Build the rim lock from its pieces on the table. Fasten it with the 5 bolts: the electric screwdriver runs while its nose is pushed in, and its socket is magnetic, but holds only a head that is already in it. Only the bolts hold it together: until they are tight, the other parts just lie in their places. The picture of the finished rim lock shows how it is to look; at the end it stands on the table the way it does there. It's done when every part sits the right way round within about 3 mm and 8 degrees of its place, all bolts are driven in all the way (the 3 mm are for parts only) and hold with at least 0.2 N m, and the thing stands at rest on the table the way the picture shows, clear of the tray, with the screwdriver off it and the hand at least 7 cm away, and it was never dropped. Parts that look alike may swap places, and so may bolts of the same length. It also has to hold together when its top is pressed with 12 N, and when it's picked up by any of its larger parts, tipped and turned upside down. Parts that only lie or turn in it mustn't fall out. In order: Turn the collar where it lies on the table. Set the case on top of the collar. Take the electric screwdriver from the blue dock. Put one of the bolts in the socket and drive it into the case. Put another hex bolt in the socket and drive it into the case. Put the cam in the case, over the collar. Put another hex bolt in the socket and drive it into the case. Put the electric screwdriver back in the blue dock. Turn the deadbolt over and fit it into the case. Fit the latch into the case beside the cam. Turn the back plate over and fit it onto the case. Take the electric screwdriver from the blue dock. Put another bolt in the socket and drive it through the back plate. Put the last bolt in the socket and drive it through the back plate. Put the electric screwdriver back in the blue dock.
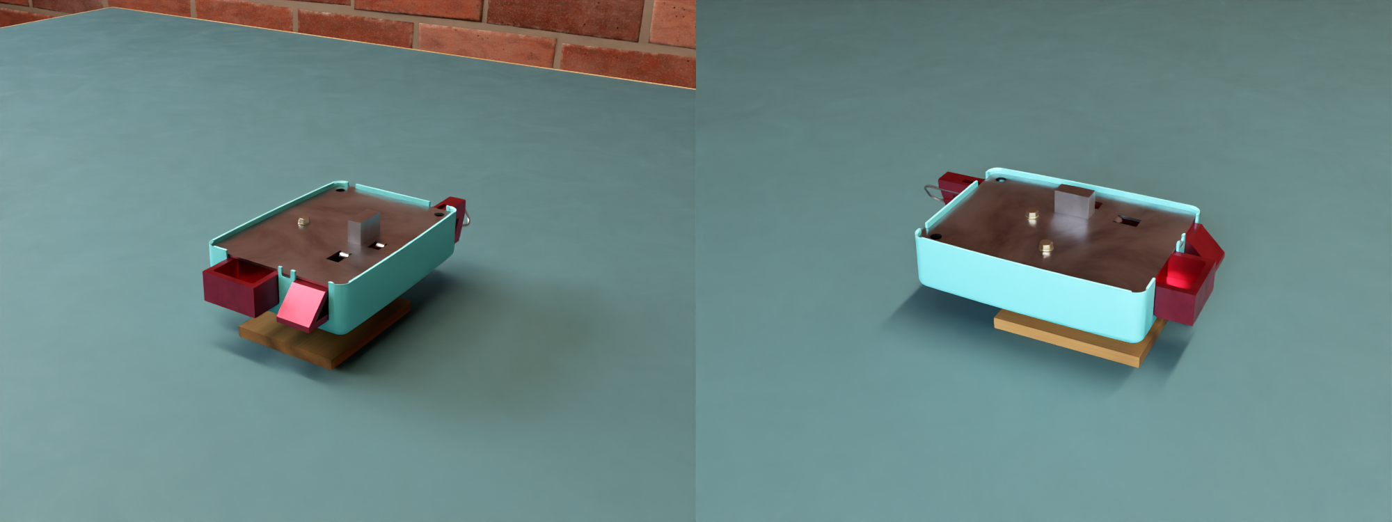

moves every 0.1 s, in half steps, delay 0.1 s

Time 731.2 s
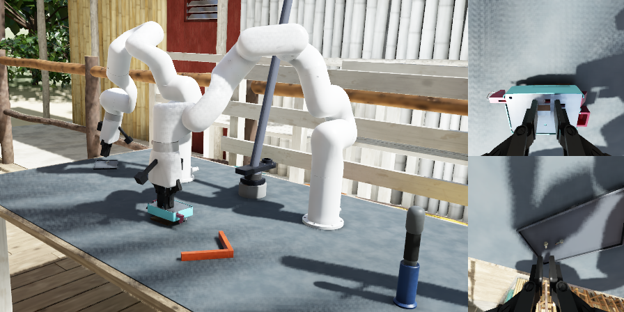C513 R362621757476597506479501402009e417501681 L454616582500600500422500563024e540499607

hold
hold
hold
hold
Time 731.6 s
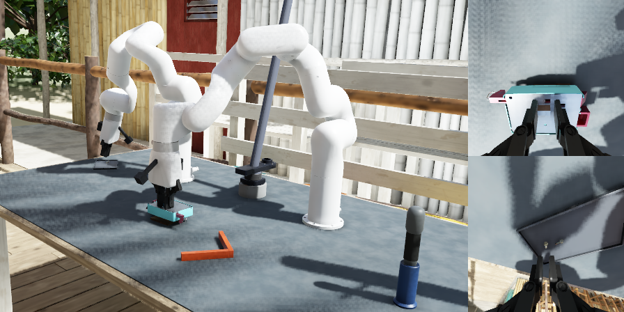C513 R362621758476597506479501402009e417501681 L454616582500600500422500563024e540499607

hold
hold
hold
hold
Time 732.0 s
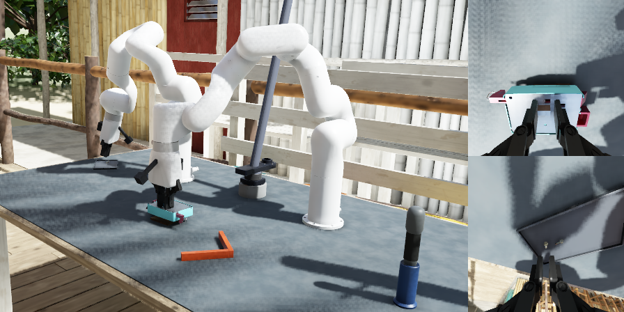C513 R362621757476597506479501402009e417501681 L454616582500600500422500563024e540499607

hold
hold
hold
hold
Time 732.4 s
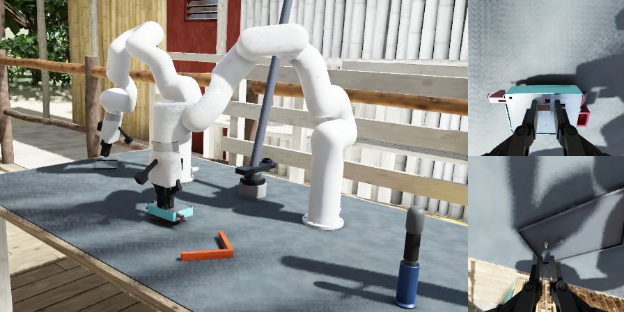C513 R362621758476597506479501402009e417501681 L454616582500600500422500563024e540499607

hold
hold
hold
hold
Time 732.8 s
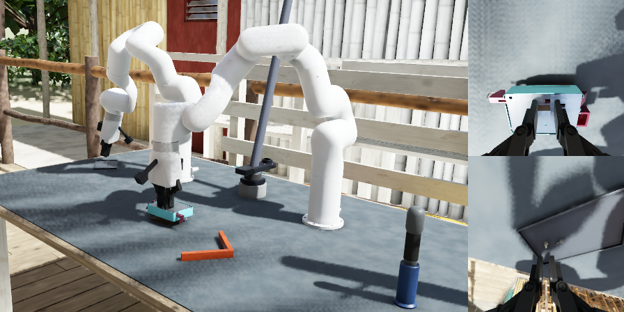C513 R362621757476597506479501402009e417501681 L454616582500600500422500563024e540499607

hold
hold
hold
hold
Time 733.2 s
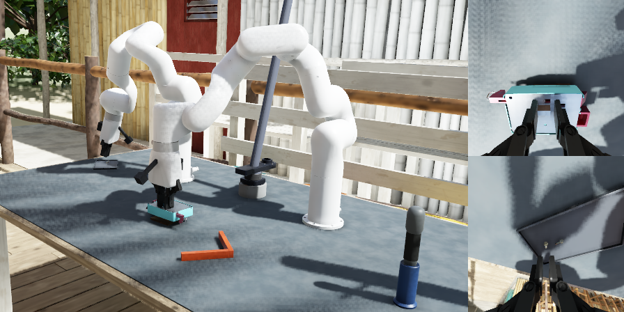C513 R362621757476597506479501402009e417501681 L454616582500600500422500563024e540499607

hold
hold
hold
hold
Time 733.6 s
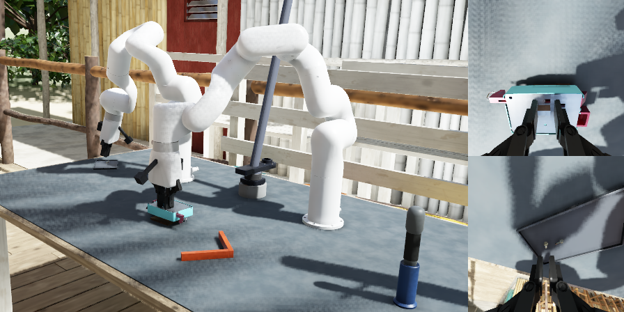C513 R362621757476597506479501402009e417501681 L454616582500600500422500563024e540499607

hold
hold
hold
hold
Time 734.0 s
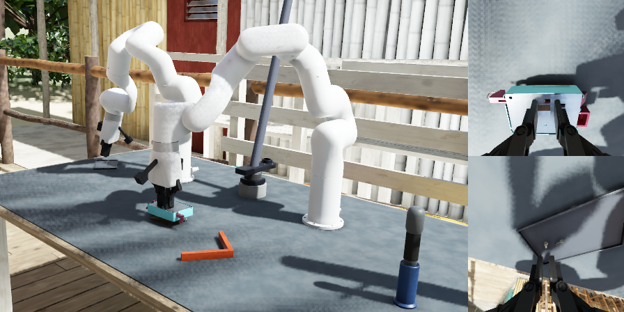C513 R362621758476597506479501402009e417501681 L454616582500600500422500563024e540499607

hold
hold
hold
hold
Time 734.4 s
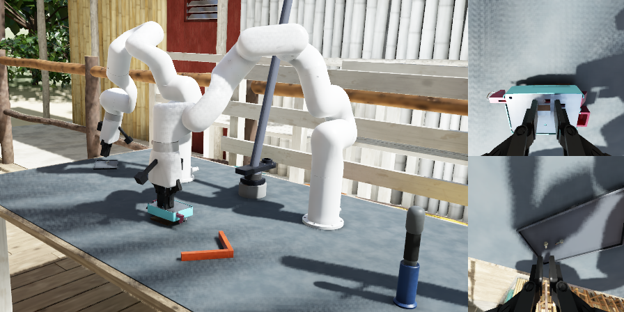C513 R362621757476597506479501402009e417501681 L454616582500600500422500563024e540499607

hold
hold
hold
hold
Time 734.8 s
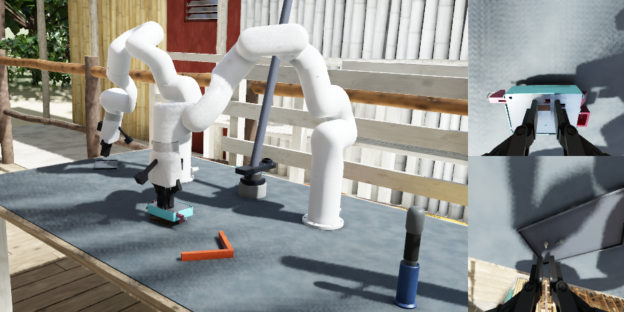C513 R362621757476597506479501402009e417501681 L454616582500600500422500563024e540499607

hold
hold
hold
hold
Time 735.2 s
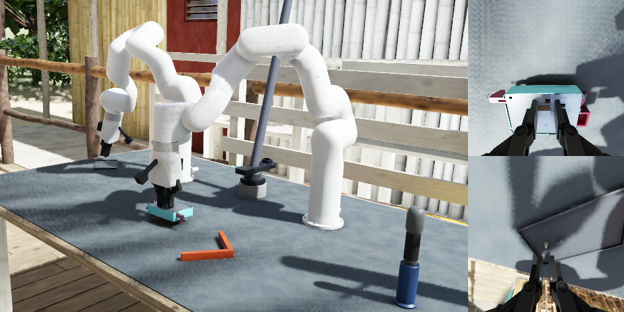C513 R362621757476597506479501402009e417501681 L454616582500600500422500563024e540499607

hold
hold
hold
hold
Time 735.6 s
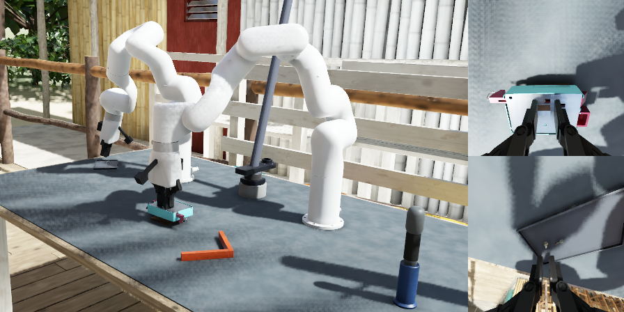C513 R362621758476597506479501402009e417501681 L454616582500600500422500563024e540499607

hold
hold
hold
hold
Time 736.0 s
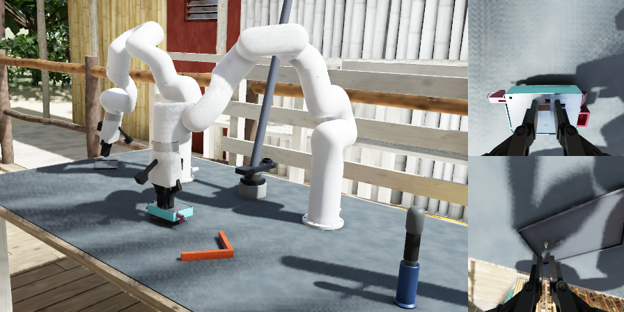C513 R362621758476597506479501402009e417501681 L454616582500600500422500563024e540499607

hold
hold
hold
hold
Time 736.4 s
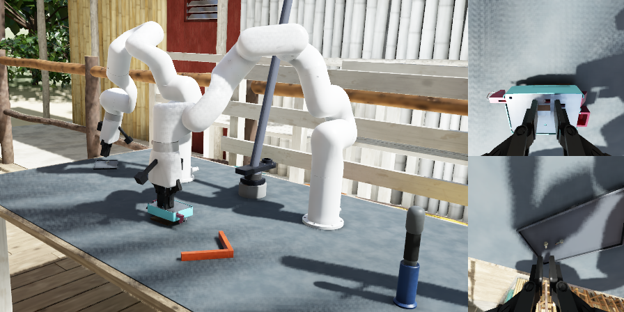C513 R362621757476597506479501402009e417501681 L454616582500600500422500563024e540499607

hold
hold
hold
hold
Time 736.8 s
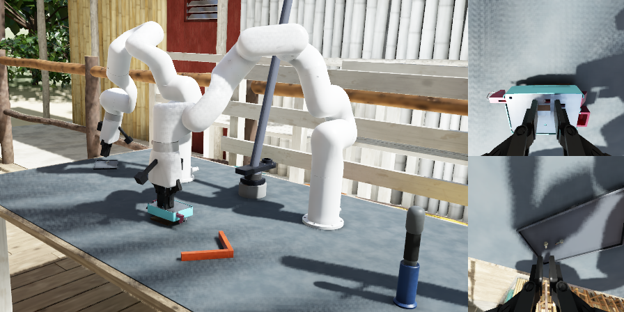C513 R362621757476597506479501402009e417501681 L454616582500600500422500563024e540499607

hold
L504504499
L503490497
R499502499 L503474497
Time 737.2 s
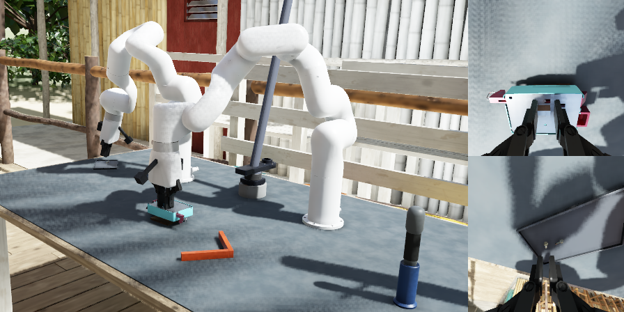C513 R362621757476597506479501402009e417501681 L454616582500600500422500563024e540499607

L497448497500498500500
L497430500500494500536
L499420499500482500500
L501414499501472499500
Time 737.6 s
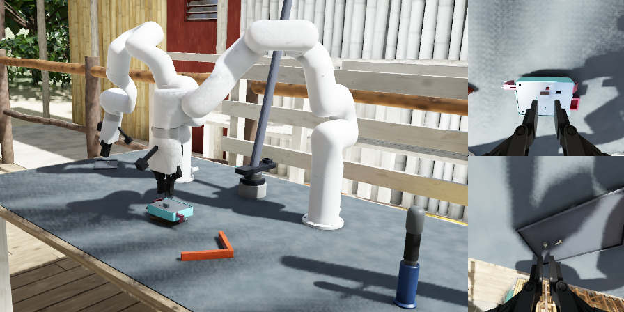C513 R362621757476597506479501402009e417501681 L454602582500600500418500558025e548495602

L501402499501464499500
L503396497499458499500
L511392491499450499500
L528398480500444497500
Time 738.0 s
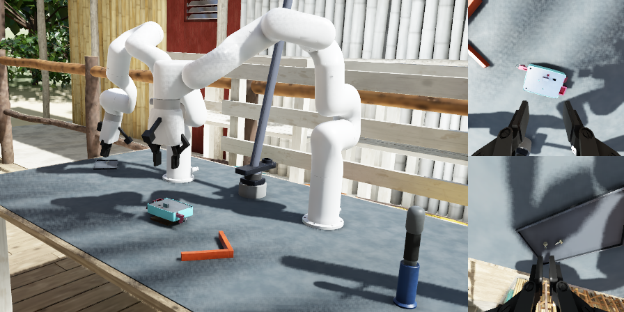C513 R362621757476597506479501402009e417501681 L455580581500600500404500530060e558492594

L551420463501444499500
L569440450501444499500e580500422
L580470439500446497500
L583488439500452497500
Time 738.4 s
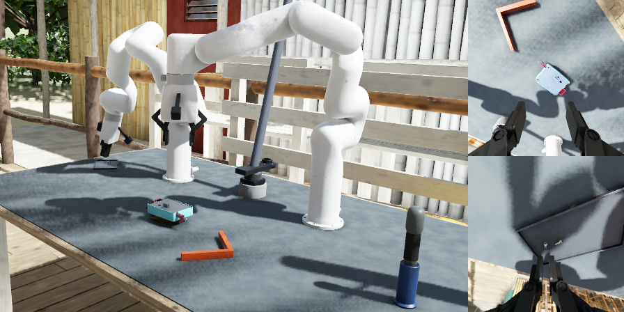C513 R362621757476597506479501402009e417501681 L467567573499600501400499493060e570491582

L589500436500454497500e582518454
L587500434500456497500
L589502433500456497500
L589502436499456499500e579526491
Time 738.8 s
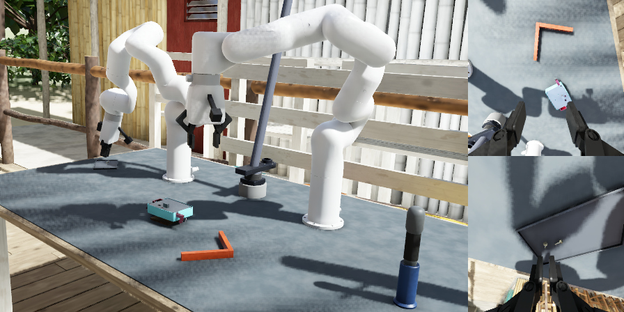C513 R362621757476597506479501402009e417501681 L485566560500600501408500460060e588495572

L589504436499458499500
L589502433500456497500e569526509
L584500434501456499500
L586500433501456499500e554522525
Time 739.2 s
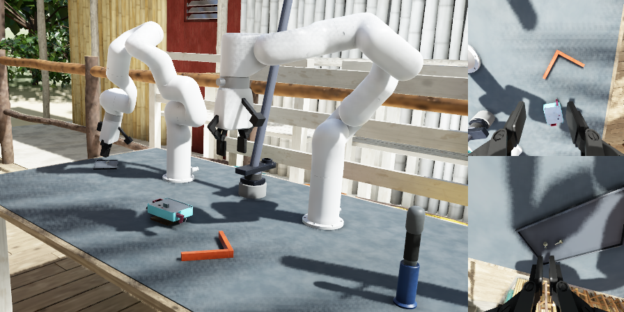C513 R362621757476597506479501402009e417501681 L504567546500600500426500432060e605500572

L583498439500458497500
L587496437499456499500e543520534
L584498437499458499500
L586500433499458499500e526512534
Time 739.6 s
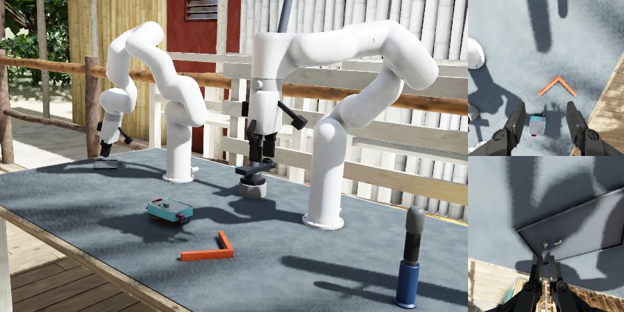C513 R362621757476597506479501402009e417501681 L522566532499600501453500412060e616505578

L584500437499458499500
L589500436500456500500e513506532
L587500437501458499500
L589500436501456499500e502500524
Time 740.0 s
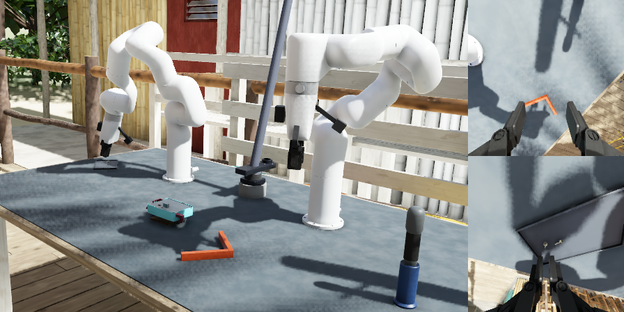C513 R362621757476597506479501402009e417501681 L541566518499600501484501401060e621508586

L584500440499458499500
L590500437499456499500e494494517
L586500439499458499500
L586500438500456500500e484488502
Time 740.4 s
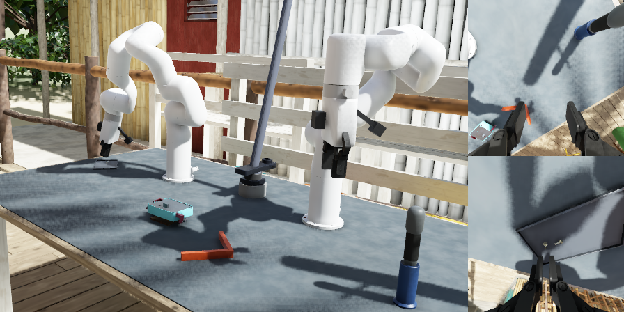C513 R362621757476597506479501402009e417501681 L560566504500600501516501401060e621507591

L586500436500456500500
L584502437499458499500e480486489
L589498436499458499500
L587498437499458499500e477486475
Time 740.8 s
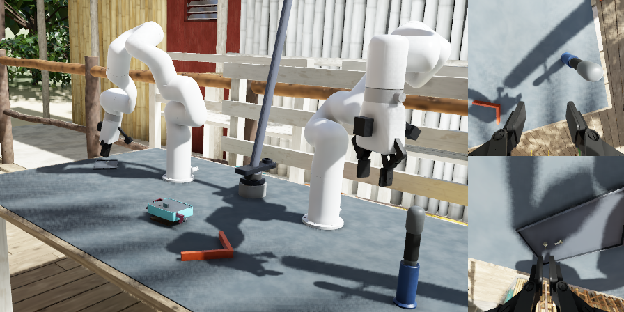C513 R362621757476597506479501402009e417501681 L581566488500600501551501414060e615503589

L576502440499460499500
L569512447500462500500e484494468
L541520467497470500500
L513528487499480499500
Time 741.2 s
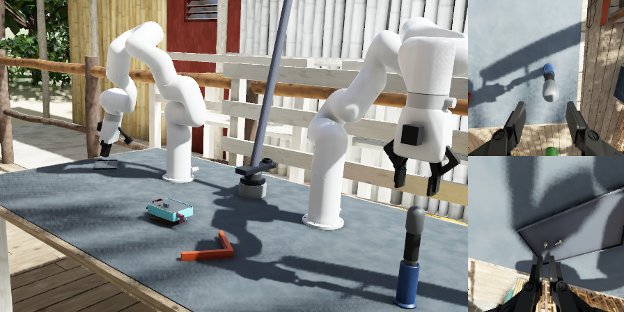C513 R362621757476597506479501402009e417501681 L595568478499600501571501430060e612501583

L494518497499492499500
hold
L501502499
hold
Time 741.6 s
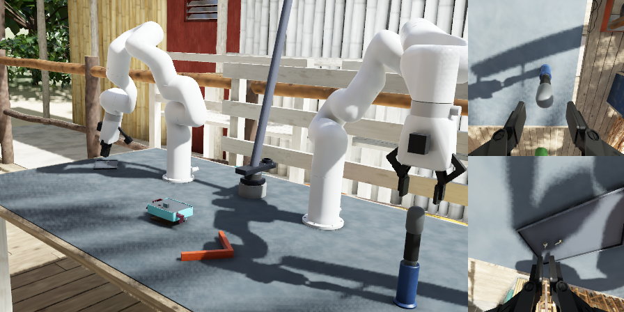C513 R362621757476597506479501402009e417501681 L595571477500600500576500435060e611501582

hold
hold
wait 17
L499514501
L496530501
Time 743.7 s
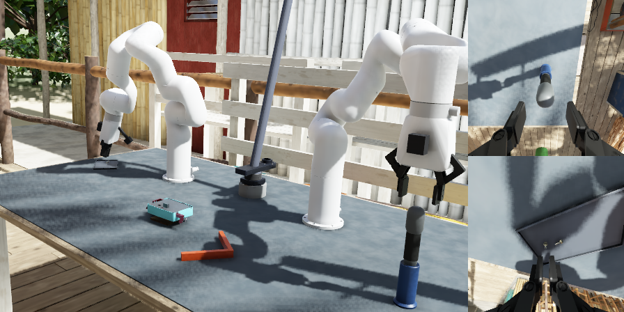C513 R362621757476597506479501402009e417501681 L595571477500600500576500434060e611501582

L497552503e511508494
L497562500
L500558503
L497540500
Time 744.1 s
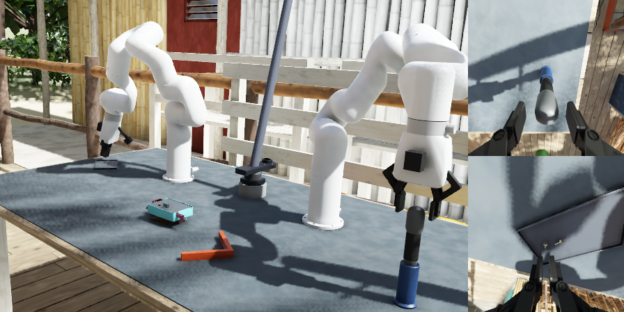C513 R362621757476597506479501402009e417501681 L595581477500600501576500435060e613502581

L500524500
L500508500
hold
hold
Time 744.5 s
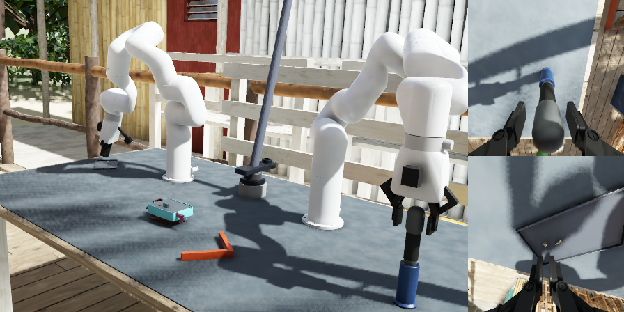C513 R362621757476597506479501402009e417501681 L594587477500600500576500434060e613503580

hold
L500500500500500500460
L500500500500500500460
L500500500500500500460
L500500500500500500460
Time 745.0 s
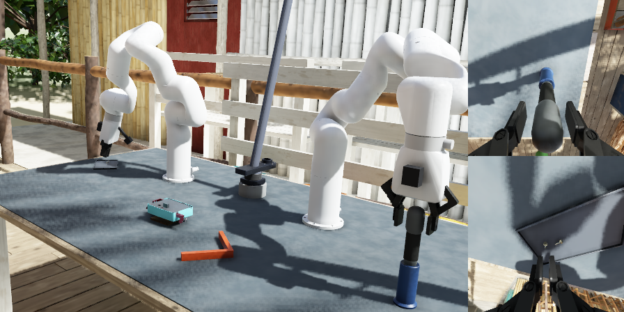C513 R362621757476597506479501402009e417501681 L594587477500600500576500435054e613503580

L500500500500500500460
L500500500500500500460
hold
hold
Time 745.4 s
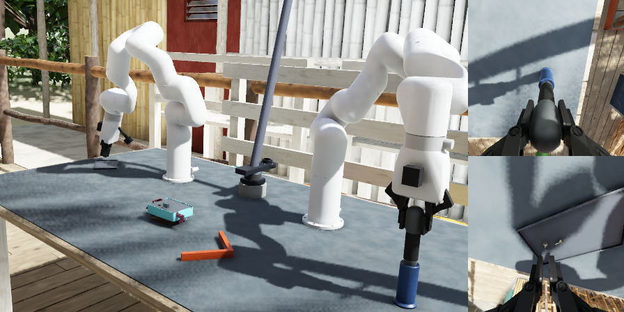C513 R362621757476597506479501402009e417501681 L594587477500600500576500435035e613503580

hold
hold
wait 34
R500506500
R500514500500498500500
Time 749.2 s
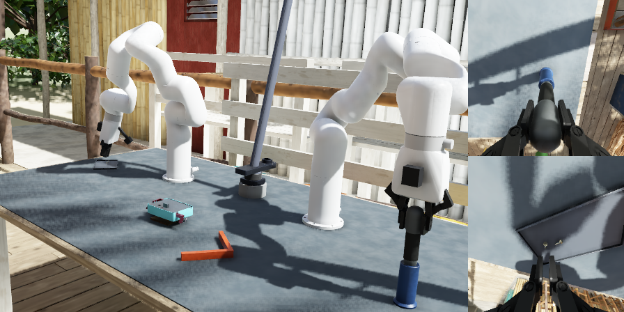C513 R362621757476597506479501402009e417501681 L594587477500600500576500435035e613503580

R497520500
R497522500500498500500
R499518499
R501510501
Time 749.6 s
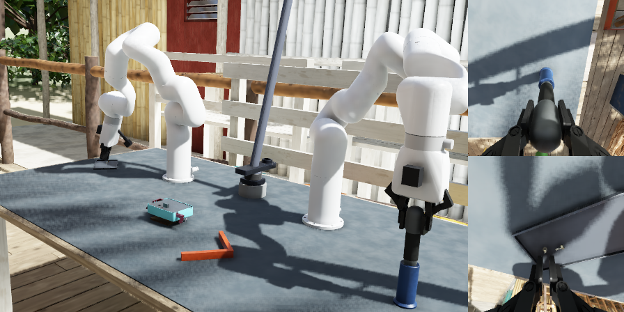C513 R361625757476597506480501402009e413502682 L594587477500600500576500434035e613503580

R500506500
hold
R500502500
hold
hold
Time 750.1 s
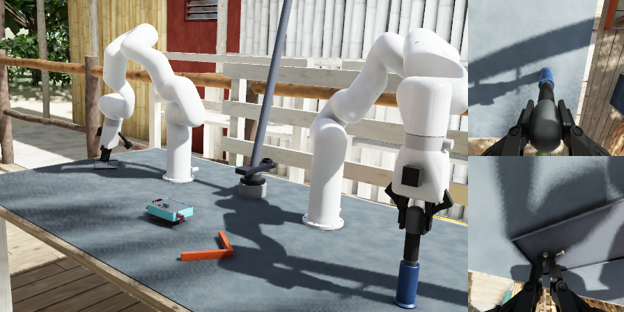C513 R361627757476597506480501402009e412503683 L594587477500600500576500435035e613503580

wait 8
R500502500501500501495
R500502500501500501495
R500502500500498500495
R500502500500498500490
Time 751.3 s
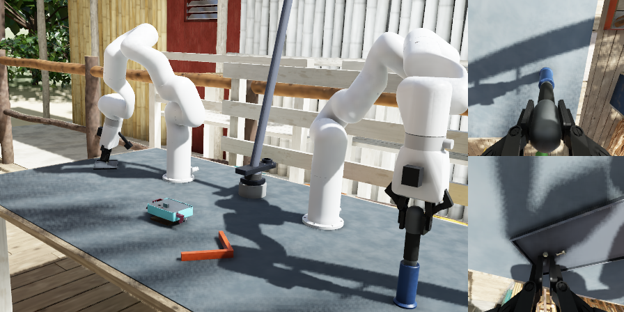C513 R361627757476597506480501402006e412503683 L594587477500600500576500435035e613503580

R501502501500500500500
hold
hold
hold
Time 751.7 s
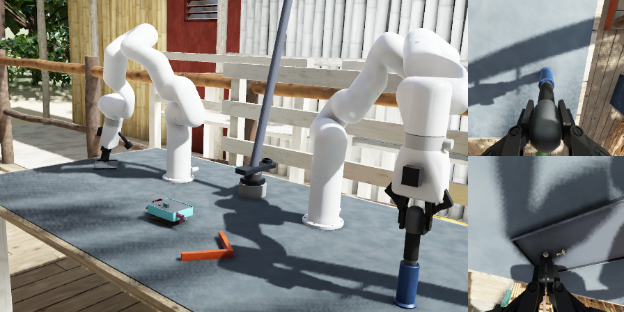C513 R361627757476597506481501402002e412503683 L594587477500600500576500435035e613503580

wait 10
R500500500
R500490500 L500488500
R500474500 L499472499
R500458494501490499500 L499446499e496496507
R504450487504474496500 L500426497
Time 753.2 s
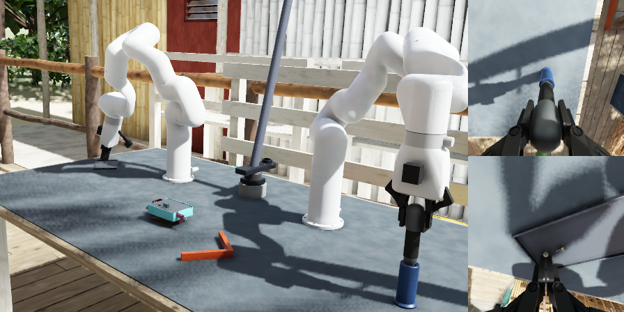C513 R361623757476597506482501402002e417500682 L594583477500600500576500434035e612502581

R507448482507458493500 L504418499
R510448476507448490500 L500416500e490494504
R514456463507440490500 L493422504501508501500
R518466456507438490500 L480434511500518503500
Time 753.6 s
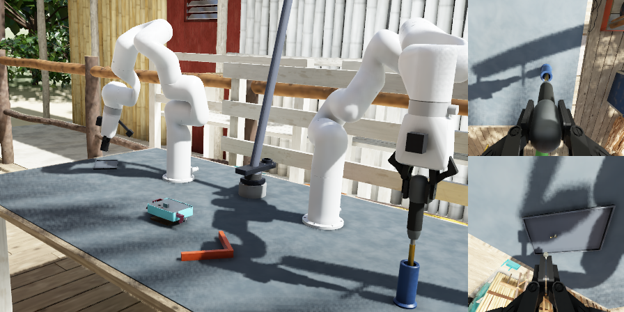C513 R363613753479598504509506401002e426498678 L594568477500600500575500434035e611501583

R519480449506438491500 L459456527501534504500
R522490443504436493500 L440480541501550507500e528516520
R525498440504436493500 L428496553501560507500
R525498440504436493500 L430498554500562508500e540526517
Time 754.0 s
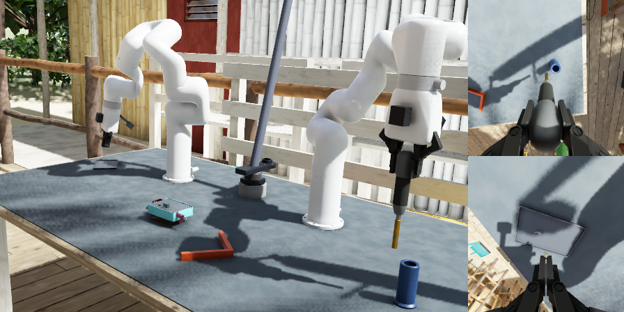C513 R367608742483599500554509416002e435499669 L586559483497600501557503418035e613502586

R526500439503436491500 L425498556500564508500
R528500440504438493500 L428500556500562508500e535528501
R526500439503438494500 L423498556500562508500
R524500439500436494500 L425500556500562508500e531530488
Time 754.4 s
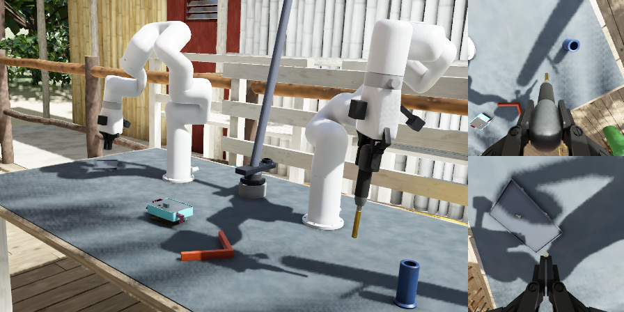C513 R374608727490599498590508456002e449503660 L569559497491600504507504400035e623509588

R524500439500436494500 L423500556497564511500
R522500440499438496500 L427504554497562511500
R522500438497438497500 L424504557497564511500e525530474
R526502439497438497500 L428500556494562511500
